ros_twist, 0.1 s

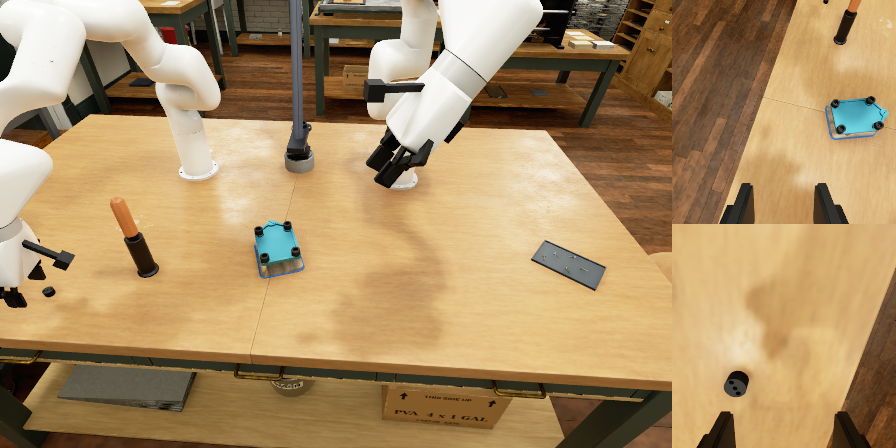R 638 -467 842, 2 -17 -99, 99 15 0, 64. L 575 238 1120, 15 -55 -82, -96 -26 0, 40. Camera 1093 190 1427, -76 -4 -64, -7 100 1

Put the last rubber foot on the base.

right_twist: {linear: {x: -0.020, y: -0.166, z: -0.081}, angular: {x: -0.12, y: -0.06, z: 0.58}}
right_gripper: {position: 0.064}
left_twist: {linear: {x: 0.000, y: -0.001, z: 0.000}, angular: {x: 0.00, y: 0.00, z: 0.00}}
left_gripper: {position: 0.040}
